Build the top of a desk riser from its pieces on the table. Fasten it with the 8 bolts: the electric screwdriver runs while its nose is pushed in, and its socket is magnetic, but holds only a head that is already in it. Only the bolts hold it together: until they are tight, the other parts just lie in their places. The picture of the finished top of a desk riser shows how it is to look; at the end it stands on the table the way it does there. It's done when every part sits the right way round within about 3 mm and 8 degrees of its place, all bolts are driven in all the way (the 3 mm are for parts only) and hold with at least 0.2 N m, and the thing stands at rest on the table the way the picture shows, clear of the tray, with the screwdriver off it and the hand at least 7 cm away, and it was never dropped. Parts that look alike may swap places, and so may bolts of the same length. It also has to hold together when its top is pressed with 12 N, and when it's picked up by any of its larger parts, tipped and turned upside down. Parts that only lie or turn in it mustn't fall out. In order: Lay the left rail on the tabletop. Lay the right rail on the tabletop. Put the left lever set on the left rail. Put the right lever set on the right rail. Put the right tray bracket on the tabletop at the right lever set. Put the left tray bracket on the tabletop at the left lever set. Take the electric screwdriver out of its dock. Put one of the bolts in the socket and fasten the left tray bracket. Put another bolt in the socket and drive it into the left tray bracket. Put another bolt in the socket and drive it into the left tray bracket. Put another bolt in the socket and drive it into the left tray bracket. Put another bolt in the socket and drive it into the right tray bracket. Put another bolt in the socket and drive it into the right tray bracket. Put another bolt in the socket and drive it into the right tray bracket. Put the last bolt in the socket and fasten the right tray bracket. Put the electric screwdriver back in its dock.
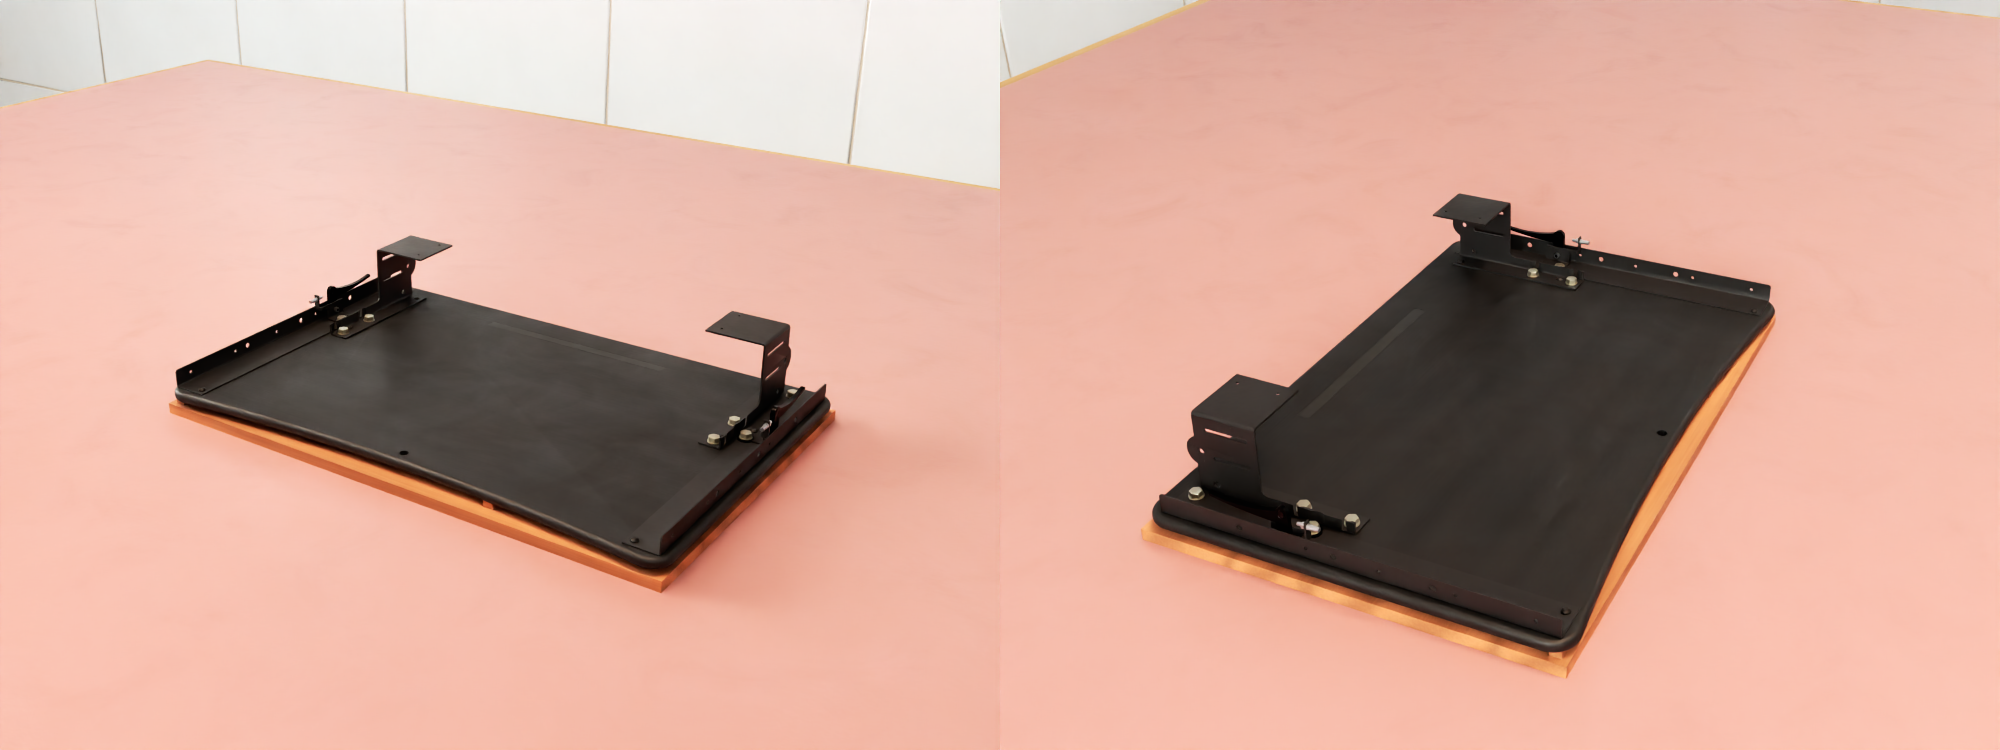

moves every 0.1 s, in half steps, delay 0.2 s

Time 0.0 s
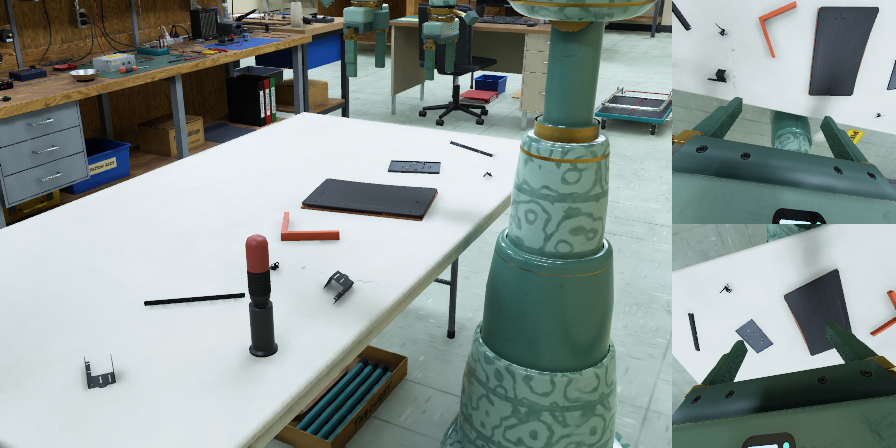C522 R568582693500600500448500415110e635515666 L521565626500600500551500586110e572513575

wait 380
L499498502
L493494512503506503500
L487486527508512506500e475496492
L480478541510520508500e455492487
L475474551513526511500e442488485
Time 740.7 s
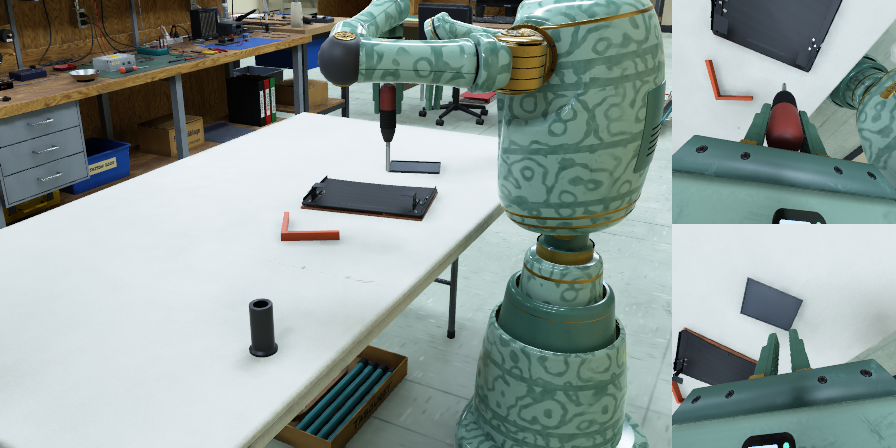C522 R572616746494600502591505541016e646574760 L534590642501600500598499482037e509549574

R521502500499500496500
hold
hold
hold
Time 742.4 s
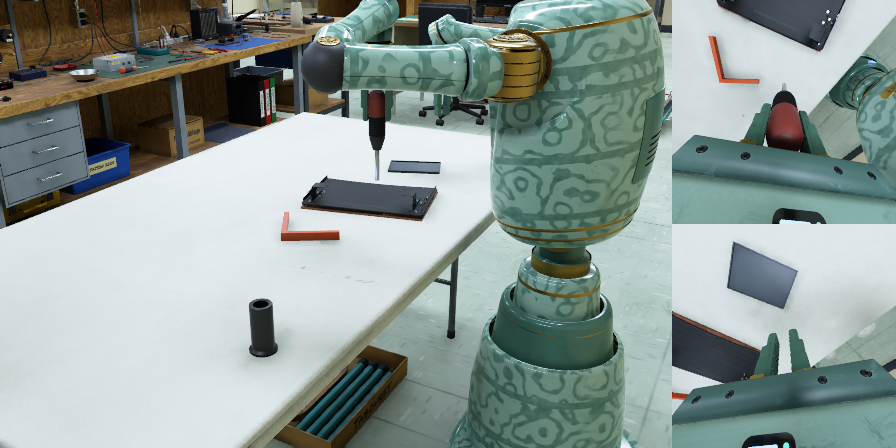C522 R576616730500600500591500541016e647571744 L526590624501600499598499482037e502549558

B494553500
B493555500
B493559500
B493561500
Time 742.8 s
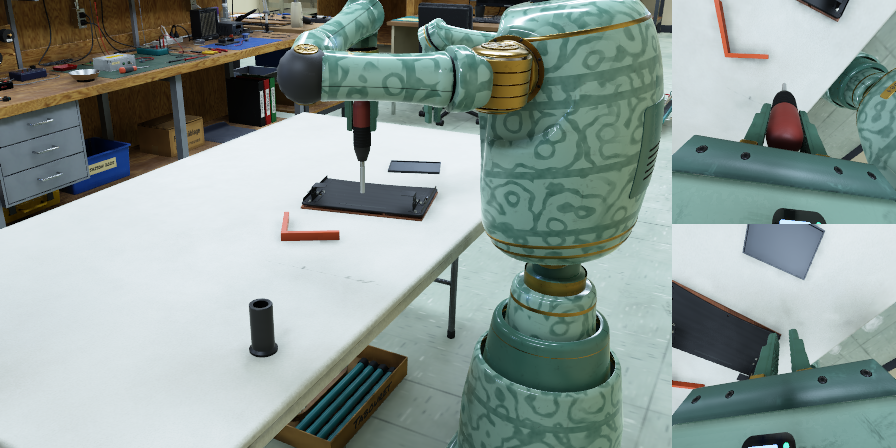C522 R567616710500600500591500541016e638571725 L517590603501600500598499482037e494549539

B492562500
B492562501
B493563501
B493563500
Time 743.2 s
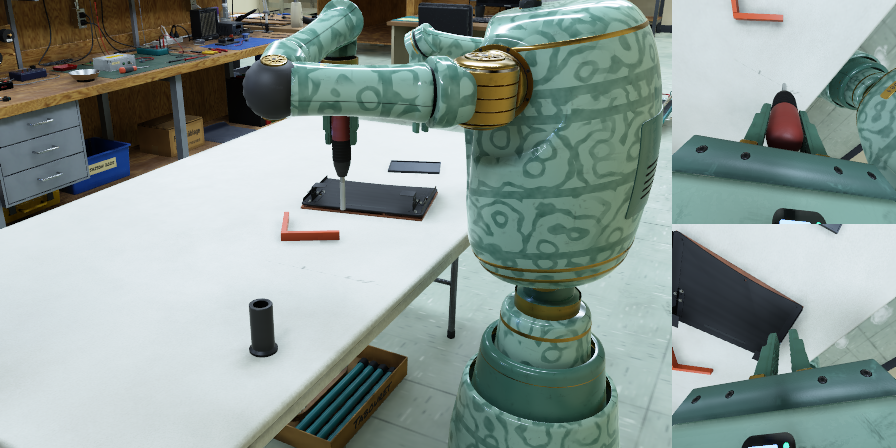C522 R556616685500600500591500541016e628571701 L506590579501600500598499482037e483549515

B492562500
B492560500
B493559500
B494557500
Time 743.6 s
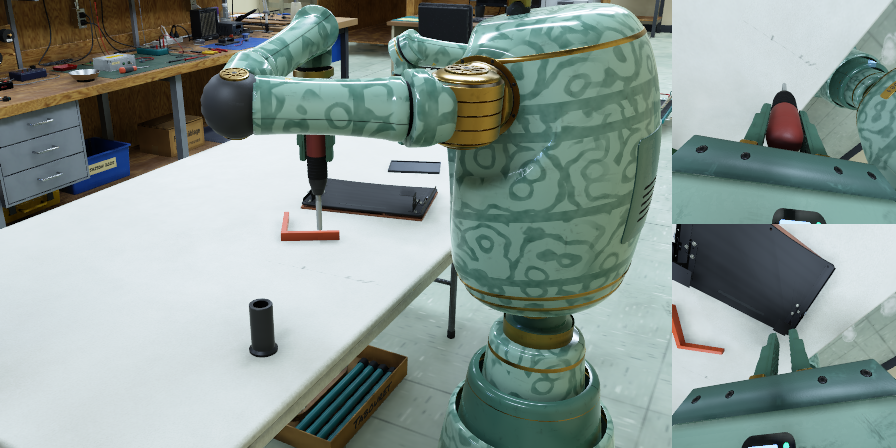C522 R545616660500600500591500541016e617571676 L496590554501600500598499482037e473549490

B494554501
B494550501
B494546500
B494543500
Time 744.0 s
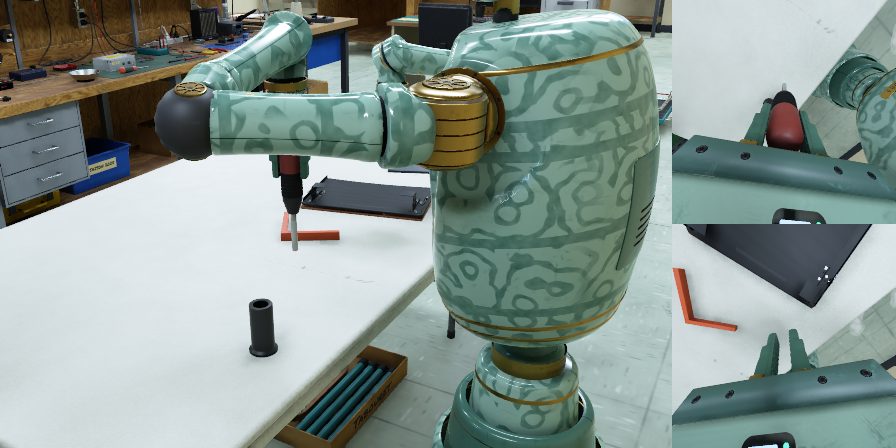C522 R536616641500600500591500541016e607571654 L487590534501600500598499482037e463549467

B495539500
B496534500
B497529500
B497523500
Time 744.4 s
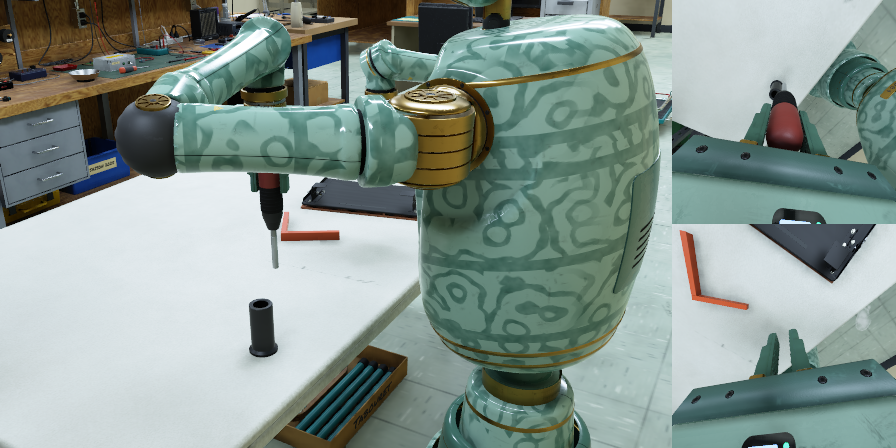C522 R528616622500600500591500541016e599571637 L479590516501600500598499482037e455549450

B498518500
B499512500
B499506500
hold
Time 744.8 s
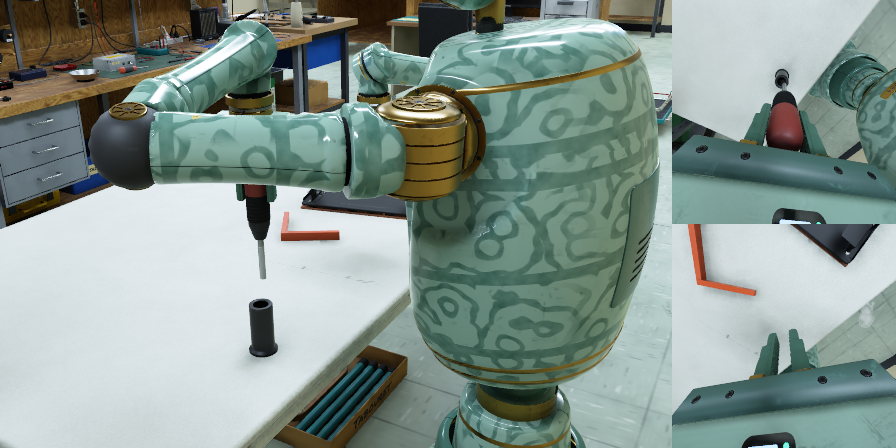C522 R524616613500600501591500541016e595571627 L475590507501600500598499482037e451549440

hold
hold
hold
hold
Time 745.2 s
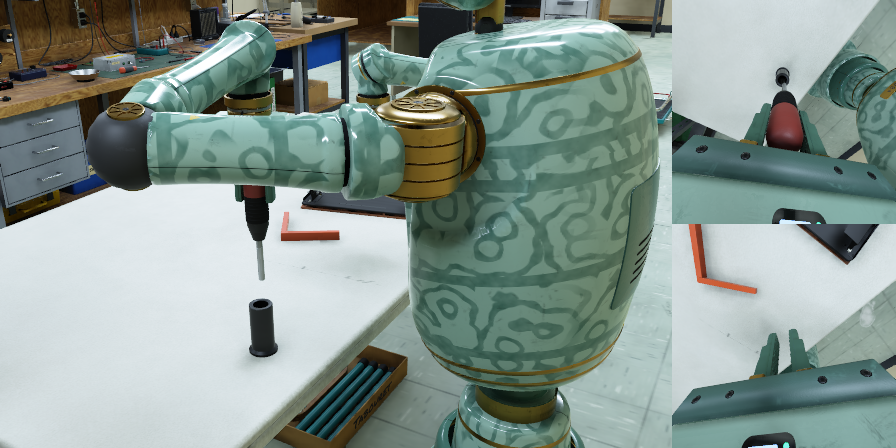C522 R524616613500600500591500541016e594571626 L475590507501600500598499482037e451549439

hold
hold
hold
hold
hold
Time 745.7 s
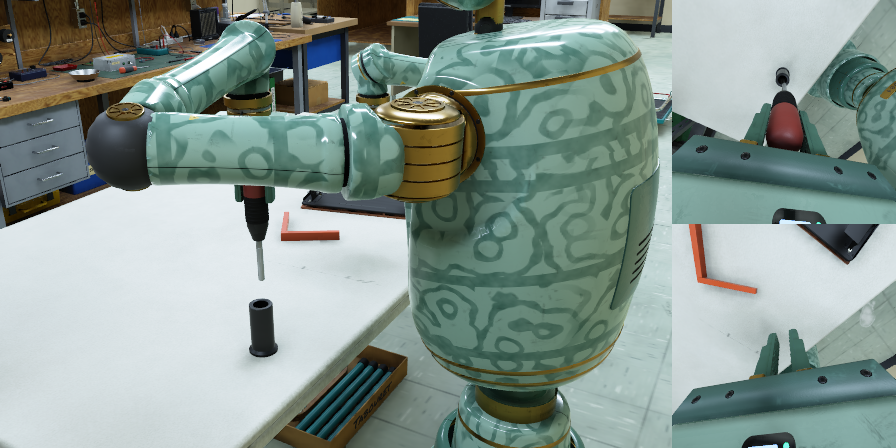C522 R524616613500600500591500541016e595571626 L475590507501600500598499482037e451549439

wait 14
L502504499
L500512500
L498522501
L496532501
L498542499
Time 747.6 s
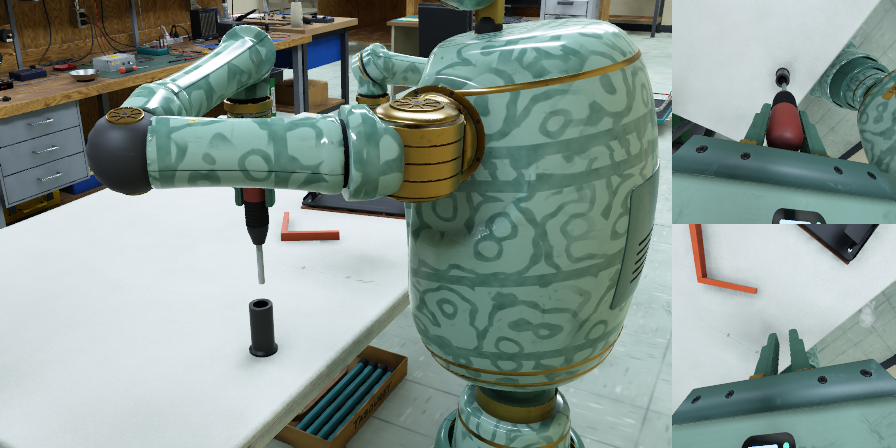C522 R524616613500600500591500541016e595571626 L475593507501600500598499482037e450550439

L498546499500502500500
L499548498
L501548498
L501548496e505544495
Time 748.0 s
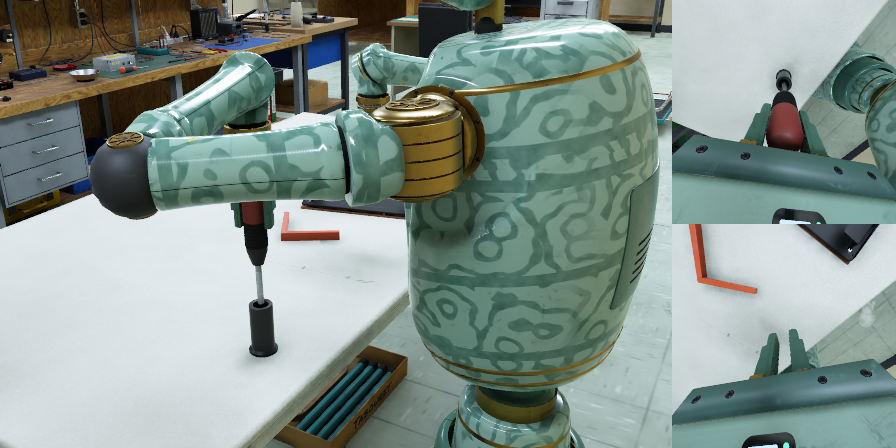C522 R524616613500600500591500541016e595571626 L474601507501600499598499482037e451557438

L501548498
L502542499
L502534501
L502526501
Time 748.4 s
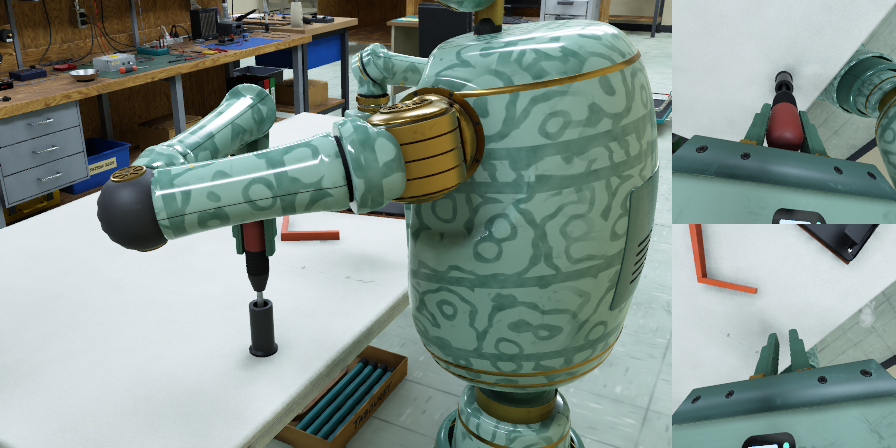C522 R524616613500600500591500541016e594571626 L474612506501600499598499482037e452566437

L500522500
L500516500
L500512500
L501506498
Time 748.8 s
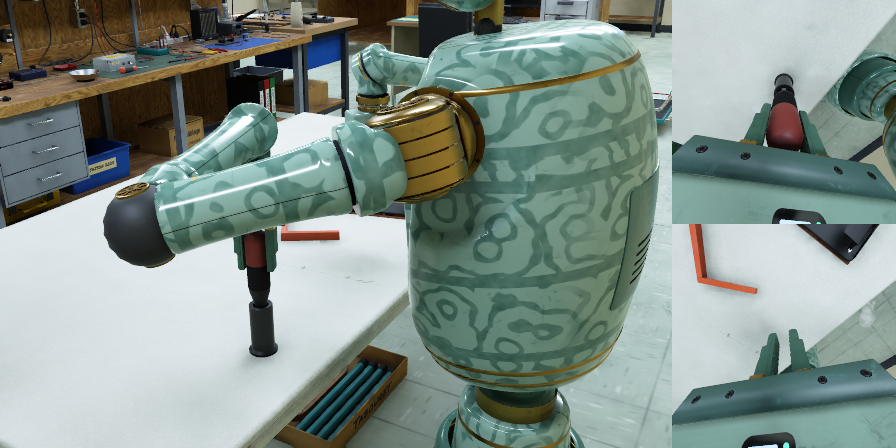C522 R524616613500600500591500541016e594571626 L474619507501600499598499482037e453571437

L501504498
hold
hold
hold
